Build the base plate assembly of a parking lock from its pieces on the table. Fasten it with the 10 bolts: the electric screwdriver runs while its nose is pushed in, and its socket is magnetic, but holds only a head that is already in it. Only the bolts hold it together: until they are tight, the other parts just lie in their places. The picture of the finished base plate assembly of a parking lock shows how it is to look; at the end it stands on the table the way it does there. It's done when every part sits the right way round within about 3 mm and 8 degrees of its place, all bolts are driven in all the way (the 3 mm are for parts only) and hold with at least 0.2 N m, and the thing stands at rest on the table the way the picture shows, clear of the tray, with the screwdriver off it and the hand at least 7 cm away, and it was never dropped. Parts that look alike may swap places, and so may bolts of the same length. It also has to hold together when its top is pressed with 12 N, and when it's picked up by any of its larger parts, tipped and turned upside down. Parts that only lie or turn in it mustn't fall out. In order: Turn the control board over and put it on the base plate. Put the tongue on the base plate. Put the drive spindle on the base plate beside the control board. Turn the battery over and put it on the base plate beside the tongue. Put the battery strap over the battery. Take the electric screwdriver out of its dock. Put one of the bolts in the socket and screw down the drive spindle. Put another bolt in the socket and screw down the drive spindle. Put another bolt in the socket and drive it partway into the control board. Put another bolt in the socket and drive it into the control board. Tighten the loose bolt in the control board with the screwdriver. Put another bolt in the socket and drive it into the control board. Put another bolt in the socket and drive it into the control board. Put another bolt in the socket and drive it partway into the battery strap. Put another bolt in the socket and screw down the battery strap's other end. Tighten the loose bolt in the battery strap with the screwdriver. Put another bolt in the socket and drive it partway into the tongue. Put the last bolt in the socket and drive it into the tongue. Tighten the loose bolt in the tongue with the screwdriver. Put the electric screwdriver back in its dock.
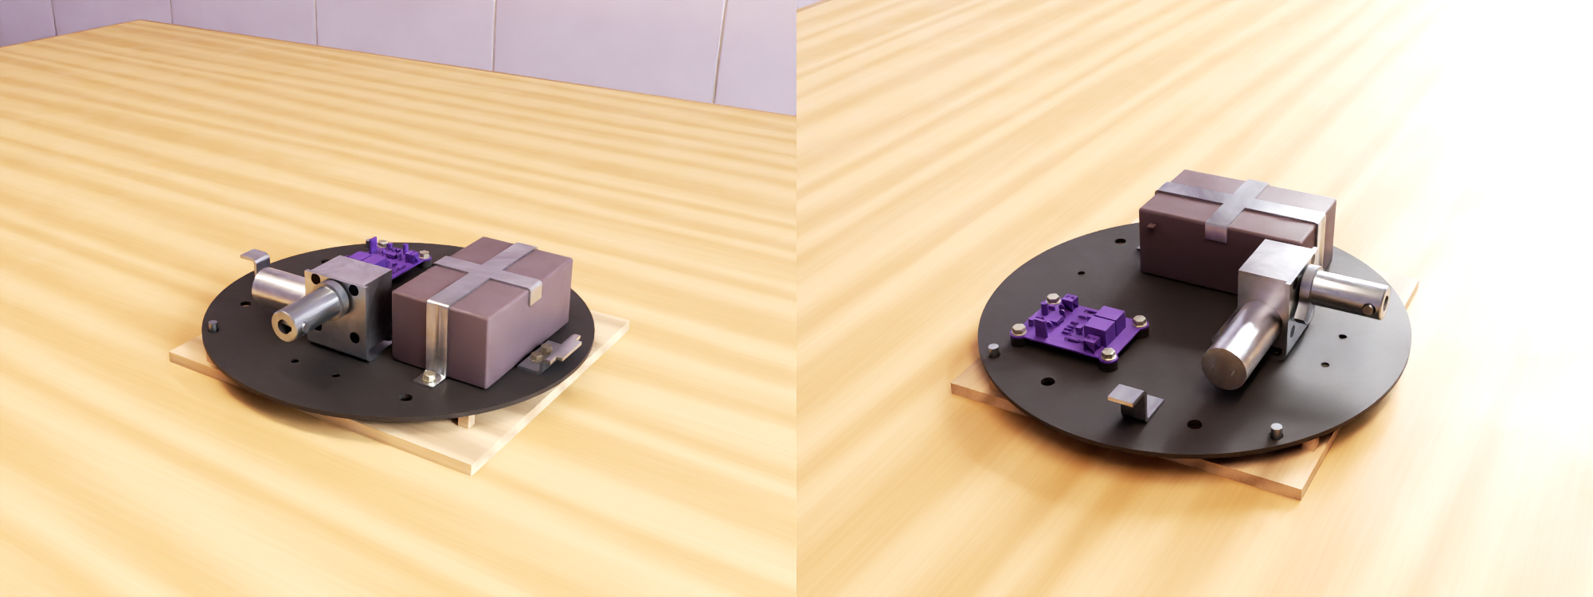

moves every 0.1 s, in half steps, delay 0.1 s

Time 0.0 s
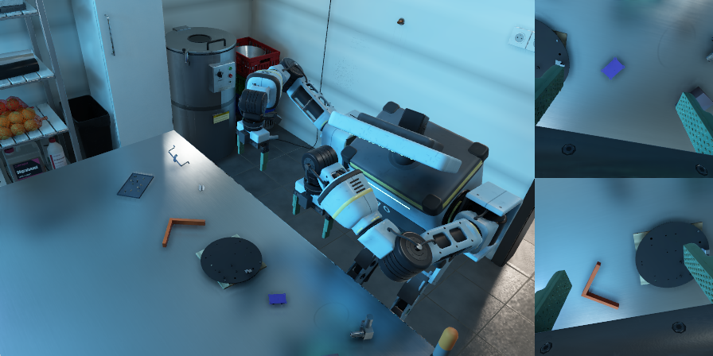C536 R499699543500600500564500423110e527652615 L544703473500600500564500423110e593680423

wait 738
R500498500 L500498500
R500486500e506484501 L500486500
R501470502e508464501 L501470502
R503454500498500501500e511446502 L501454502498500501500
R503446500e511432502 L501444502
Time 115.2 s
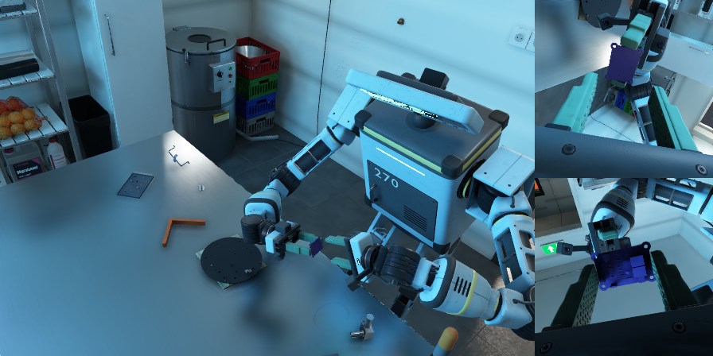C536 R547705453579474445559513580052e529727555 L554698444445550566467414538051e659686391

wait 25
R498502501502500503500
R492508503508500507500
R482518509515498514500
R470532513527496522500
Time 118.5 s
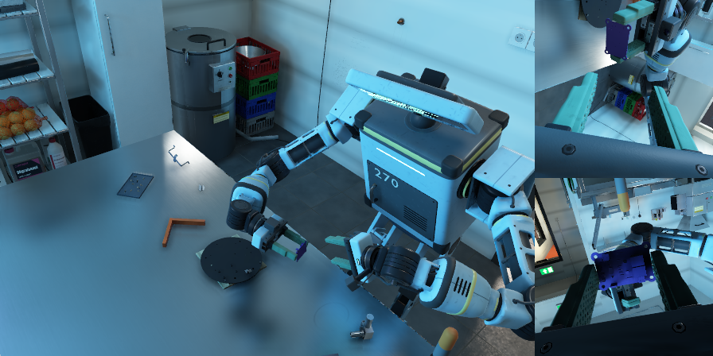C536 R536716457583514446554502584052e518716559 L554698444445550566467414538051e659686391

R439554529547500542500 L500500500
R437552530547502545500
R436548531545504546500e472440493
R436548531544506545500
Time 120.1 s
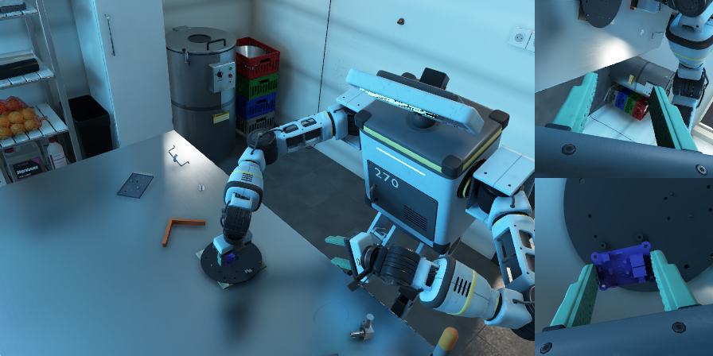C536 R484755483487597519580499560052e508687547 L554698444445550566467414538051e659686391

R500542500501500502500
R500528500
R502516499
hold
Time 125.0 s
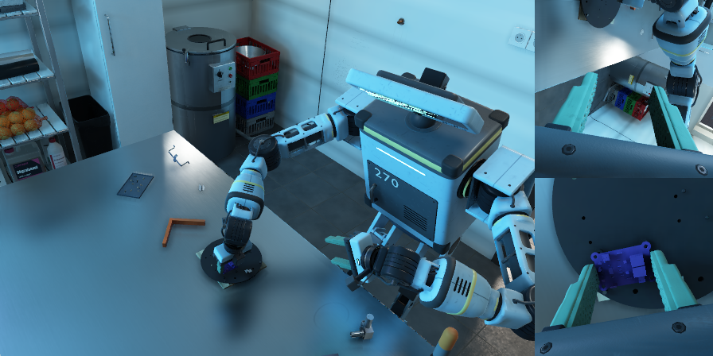C536 R484764483484597520580500560052e510692545 L554698444445550566467414538051e659686391

R500512500
R498512501
R500510500
R502510499
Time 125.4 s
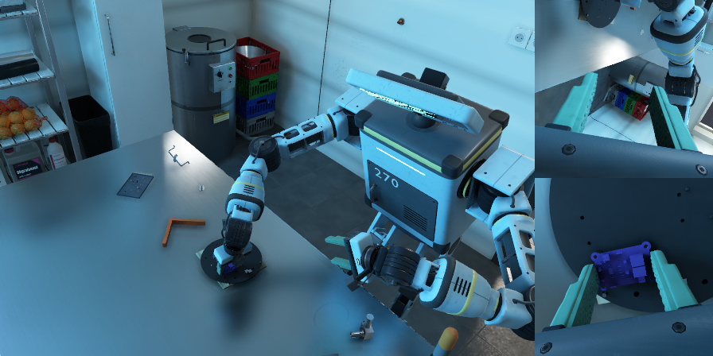C536 R484766483484597520580501560052e510693544 L554698444445550566467414538051e659686391

R500510500
R500510503
R501510502
R500508500e497498500
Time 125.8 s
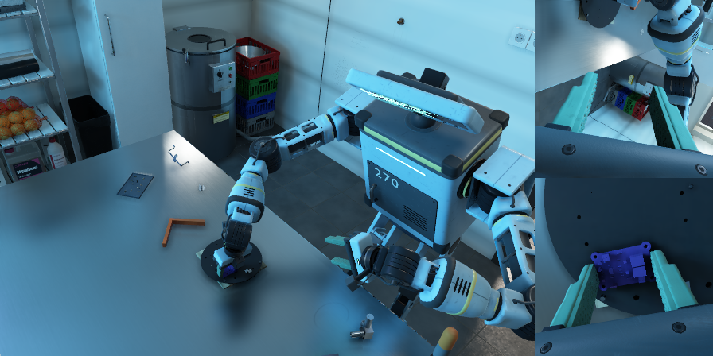C536 R484768483484597520580501560052e511694544 L554698444445550566467414538051e659686391

R500500500
hold
hold
hold
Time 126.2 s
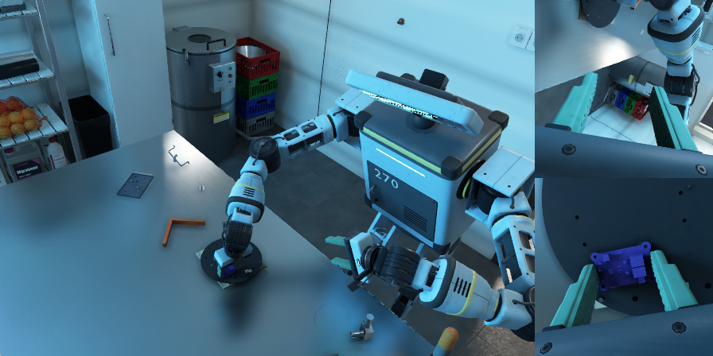C536 R484769483484597520580501560052e510693544 L554698444445550566467414538051e659686391

hold
hold
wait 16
R500500500500500500508
hold
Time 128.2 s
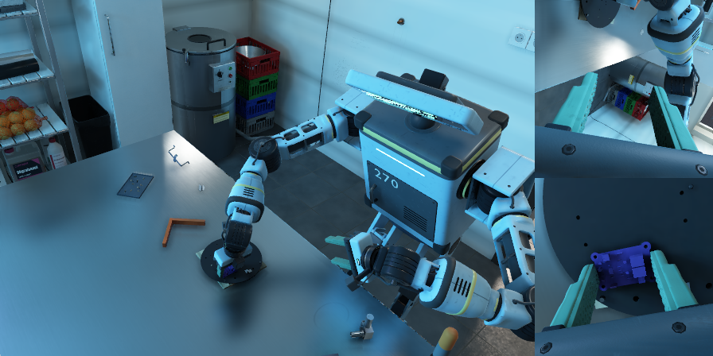C536 R484769483484597520580501560052e510693544 L554698444445550566467414538051e659686391

R500498500
R500494500
R502486499
R504472495
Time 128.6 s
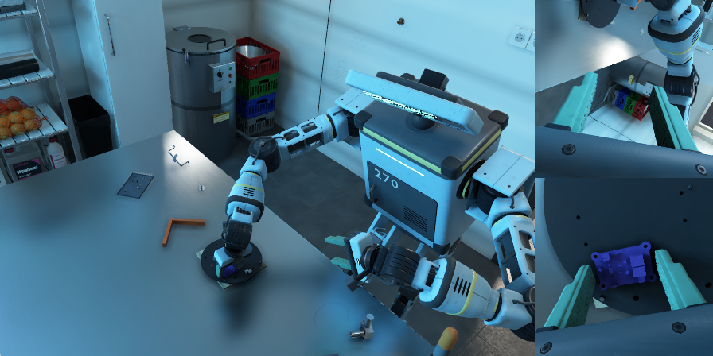C536 R484768483484597520580501560060e510693544 L554698444445550566467414538051e659686391

R505454494
R504438492
R504430492
R505438494
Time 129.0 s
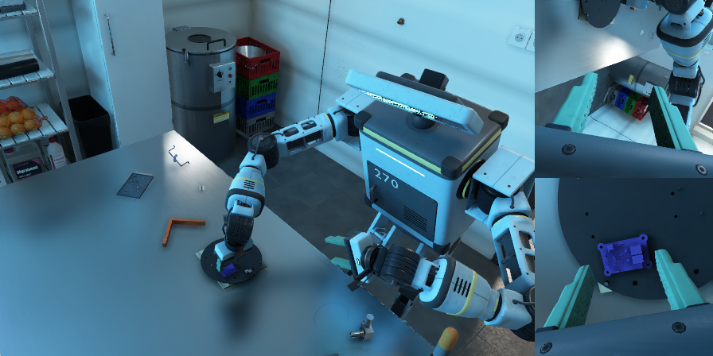C536 R484761482484597520580501560060e509689545 L554698444445550566467414538051e659686391

R503456498
R502478499
R500492500
hold
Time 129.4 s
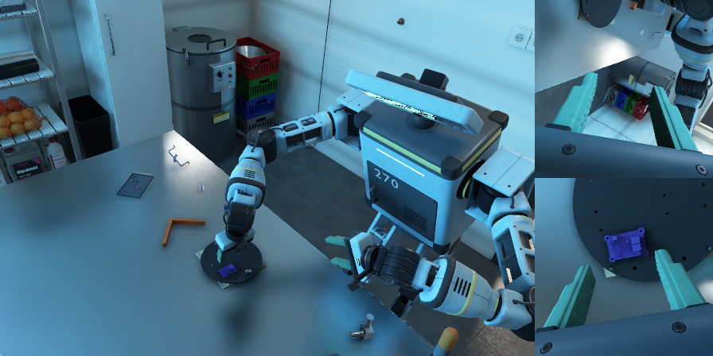C536 R485749481484597520580501560060e507685545 L554698444445550566467414538051e659686391

hold
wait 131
B500497500
B500492500
R498500501 B500487500
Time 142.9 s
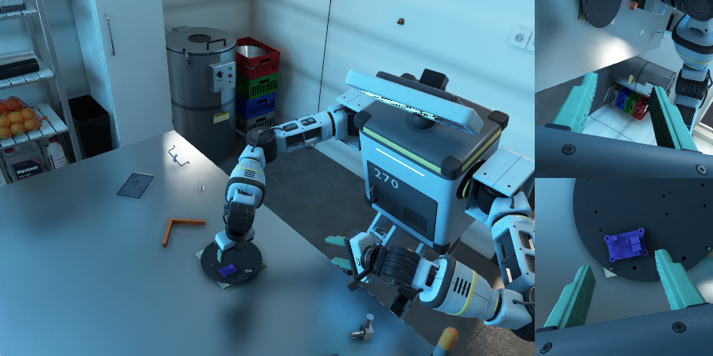C536 R485748481484597520580501560060e507685546 L554698444445550566467414538051e658686391

B500482500
B500478500
B500474500
B500471500
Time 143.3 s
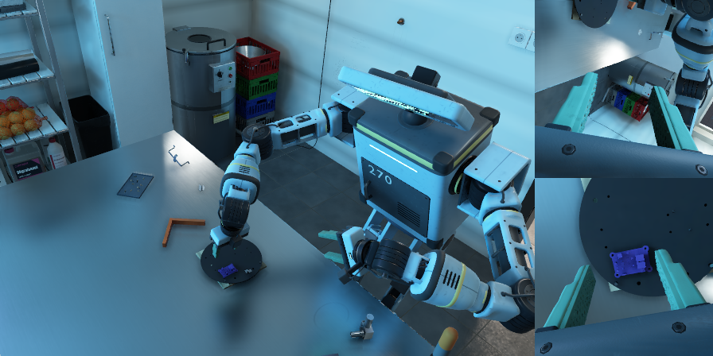C536 R481748486484597520580501560060e502685551 L550698448445550566467414538051e654686397

B500468500
B500466499
B500464499
B500463500
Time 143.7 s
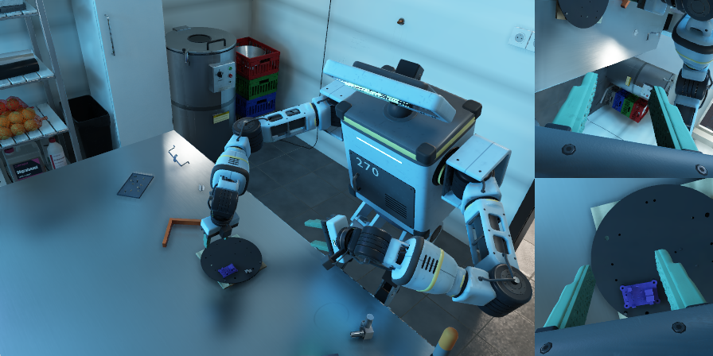C536 R473748496484597520580501560060e494685562 L542698458445550566467414538051e645686408

B500463500
B500464500
B500465500
B500466500
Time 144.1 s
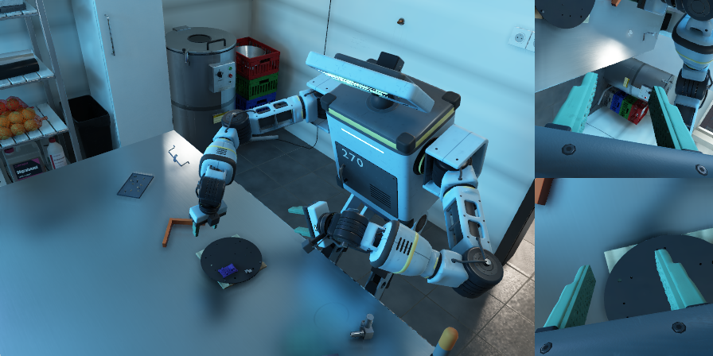C536 R461748510484597520580501560060e483685574 L530698473445550566467414538051e634686420

B500469500
B500472500
B500475500
B500479500
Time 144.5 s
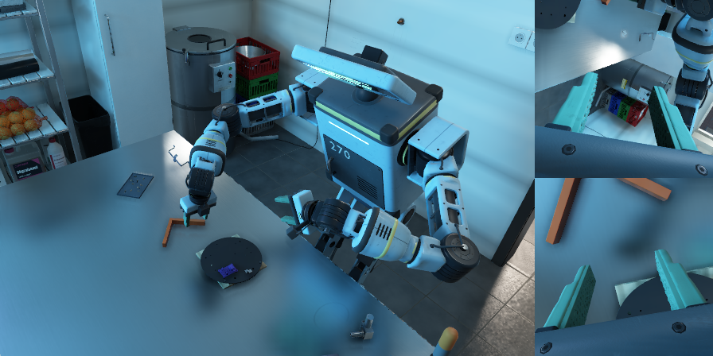C536 R452749521484597520580501560060e475685585 L521698483445550566467414538051e625686430

B500484500
B500488499
B500493499
hold
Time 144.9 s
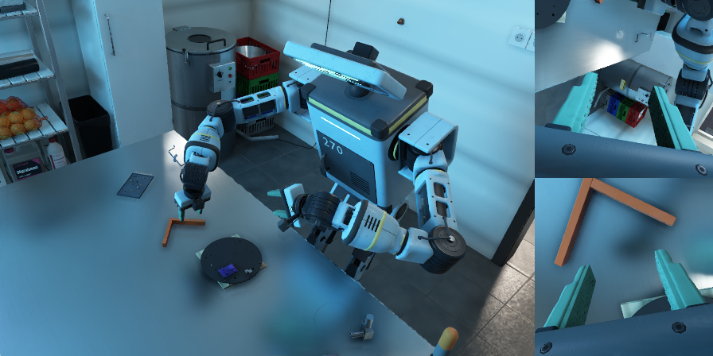C536 R448749526484597520580501560060e470685591 L517698489445550566467414538051e620686436

hold
hold
hold
hold
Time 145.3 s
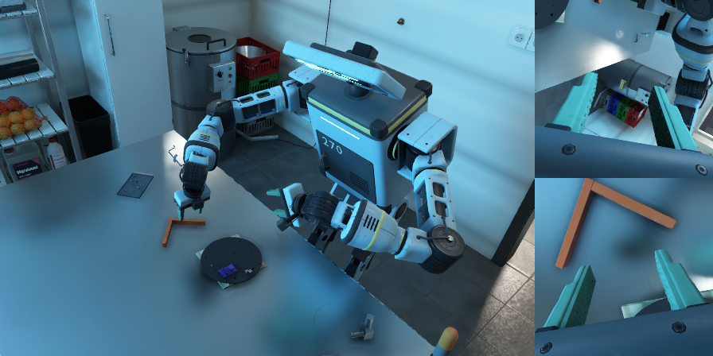C536 R447748527484597520580501560060e469685591 L516698489445550567467414538051e620686437

hold
hold
hold
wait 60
R500502510498508501500
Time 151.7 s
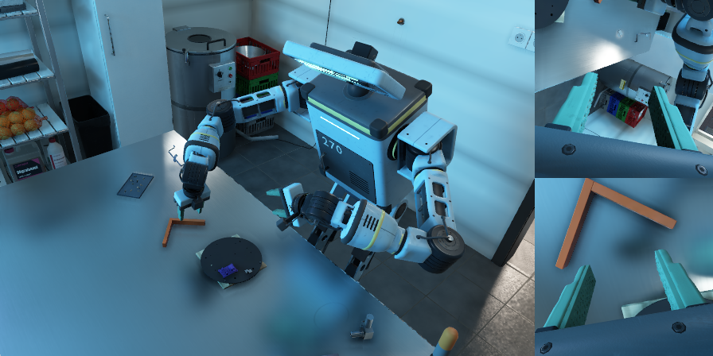C536 R447748527484597520580501560060e469685591 L516698489445550567467414538051e620686437

R500502520496518501489
R500504540492534503500
R501506557488550507500
R499510576485564506500
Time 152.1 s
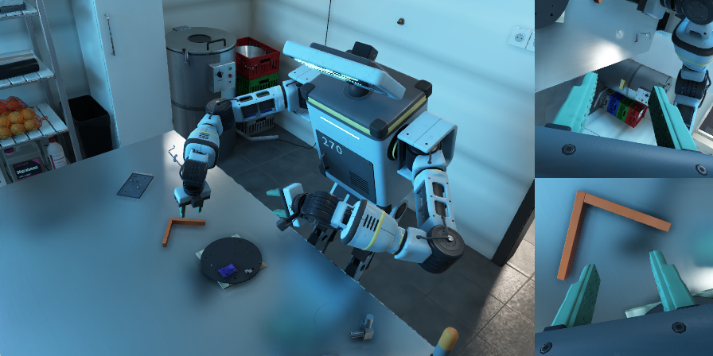C536 R447749532485597519588504548049e468686597 L516698489445550567467414538051e620686437

R498512587482574506500
R499514591484580505500e498506604
R499514591485580504500
R499514591485580504500
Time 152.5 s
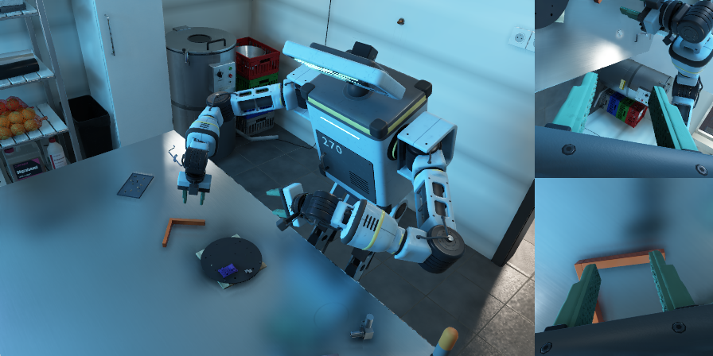C536 R447751547488598514599511503049e467688617 L516698489445550567467414538051e620686437

R499516591486580501500
R500514590486582501500
R501514592487582500500
R500512593489580498500e528476587
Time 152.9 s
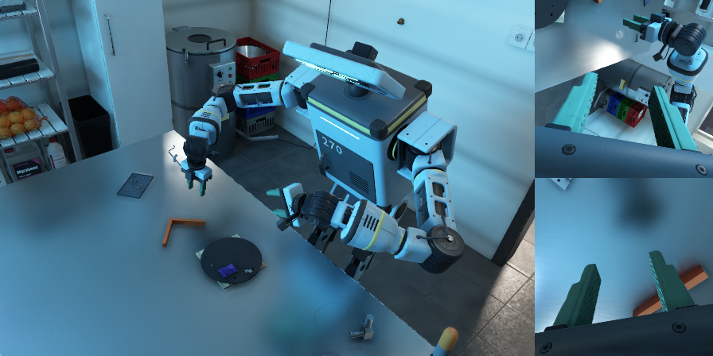C536 R447754567493599508583510445049e470688639 L516698489445550567467414538051e620686437

R499512591490580497500
R499512581492572496500
R500512570492562496500
R497506550494546499500
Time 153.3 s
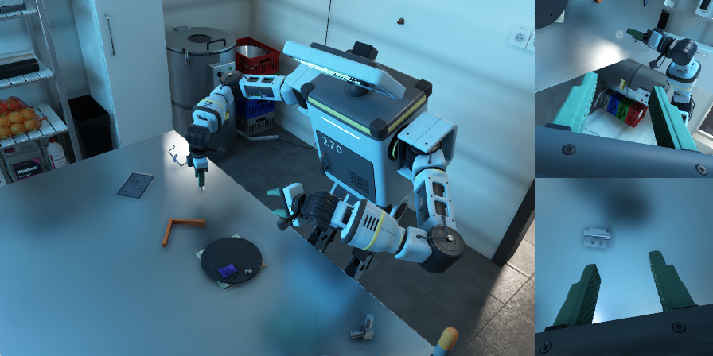C536 R447757589499600502531503405049e477683656 L516698489445550567467414538051e620686437

R498504531499528498500
R501502514499514498500
hold
R500500500
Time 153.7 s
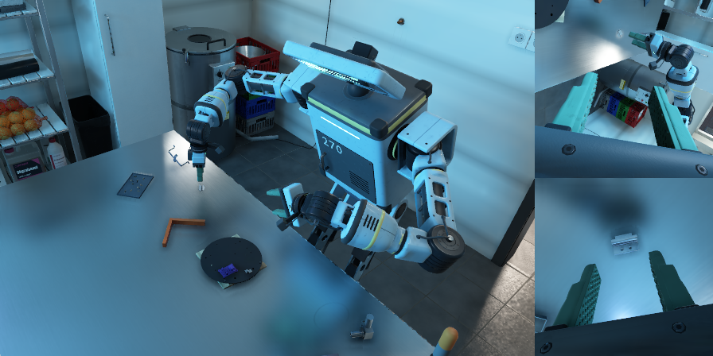C536 R447758596500600500506500400049e480681662 L516698489445550567467414538051e620686437

hold
hold
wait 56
R500510500
R502522499
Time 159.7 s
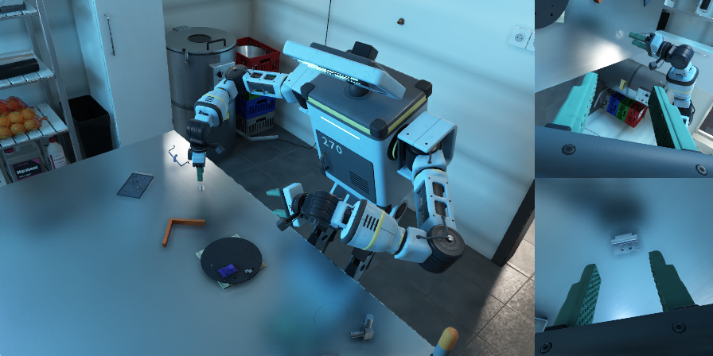C536 R447758596500600499506499400049e480681662 L516698489445550567467414538051e620686437

R502540496
R502554496501498502500
R502550496
R500538497
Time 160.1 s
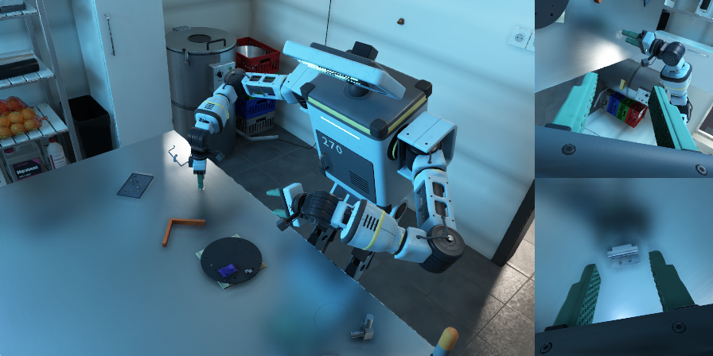C536 R447768596500600500507500400049e480684660 L516698489445550567467414538051e620686437

R502524499
R500514500
hold
hold
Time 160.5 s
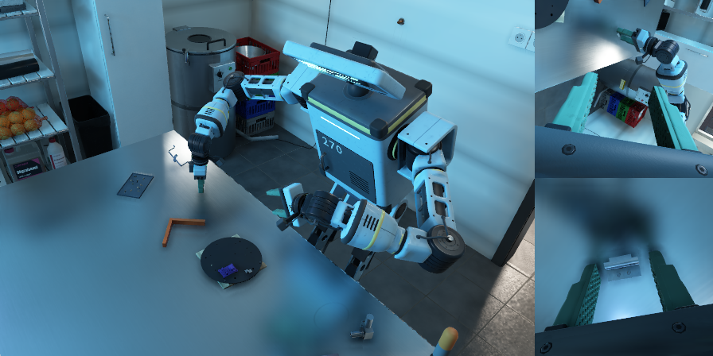C536 R447772595499600500507500400049e479686659 L516698489445550567467414538051e620686437

R500500500500500500496
hold
R500500500500500500496
hold
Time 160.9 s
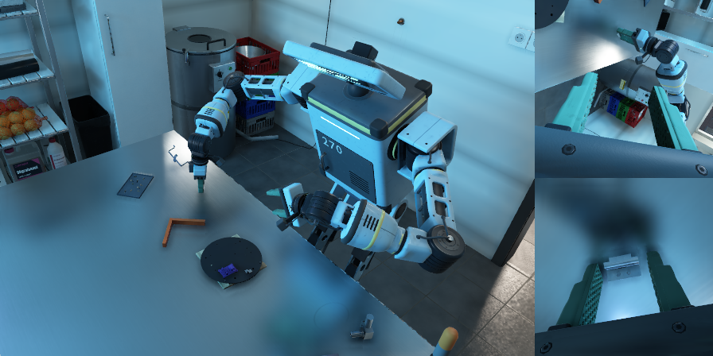C536 R447772595499600500507500400041e479686659 L516698489445550567467414538051e620686437

R502500499500500500496
hold
R500500500500500500496
hold
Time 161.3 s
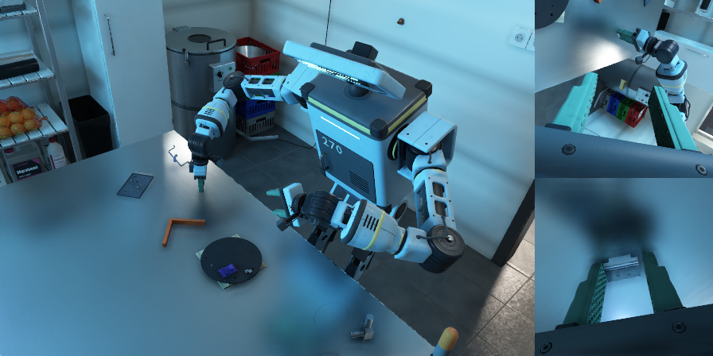C536 R447772595499600500507500400033e479687659 L516698489445550567467414538051e620686437

R500500500500500500496
hold
R500500500500500500496
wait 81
R500498500 L502502499500498497500
R500494500 L507506492501494492500
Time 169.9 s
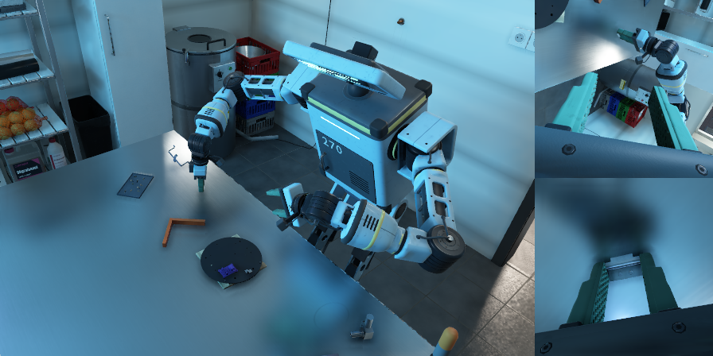C536 R447772595499600500507500400032e479687659 L516698489445550567467414538051e620686437

R498486501 L512514483502490483500
R500472500 L521522472504480469500
R500456497 L529532463507472457500
R502442496500496500500 L536540455507464447500
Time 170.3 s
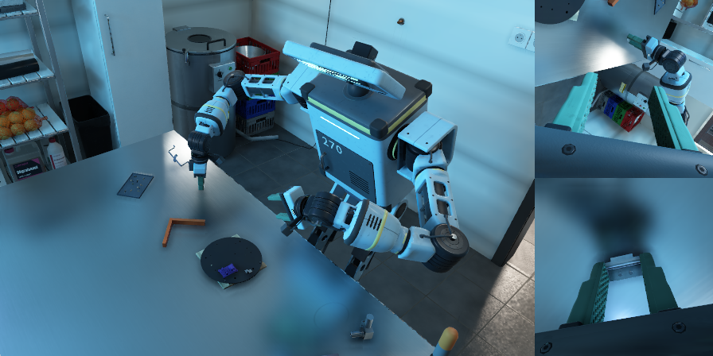C536 R447769595499600500507500400032e480685659 L518701486446557563452418533051e622684436

R504438489500488500500 L540548447508456441500
R510446467499474498500 L542550443505450441500
R517462447500458497500e481500472 L541552441504448442500e515472496
R523478425502442499500 L543550440501444444500
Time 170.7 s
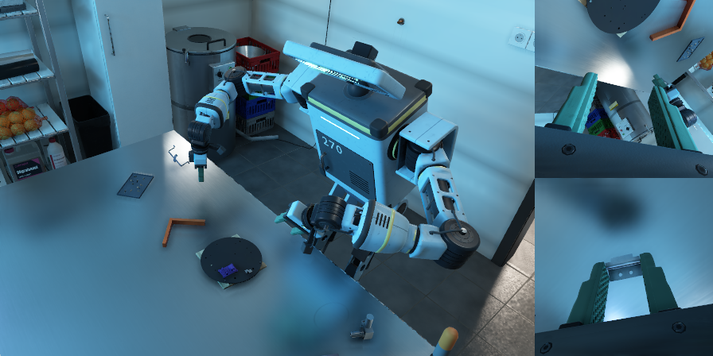C536 R448757592499600499517499401032e479682660 L527711475456574551417445508051e627679435

R527490410500432500500 L544550442499442448500
R529496406500428500500 L545548443497440452500
R527498407499428498500 L545546443493438455500
R529496406497428500500 L545546443492436456500
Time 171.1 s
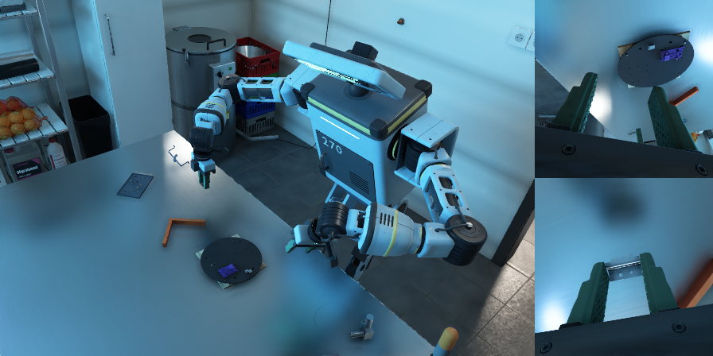C536 R454754574500600500561500421032e473686648 L536722462470589534407480468051e630675435

R529496406497426500500e480514420 L545546443490434460500e504488499
R529496406498426501500 L547544442486432465500
R529496403498426501500 L545542443483434468500
R532496403498428501500 L540538450482442473500
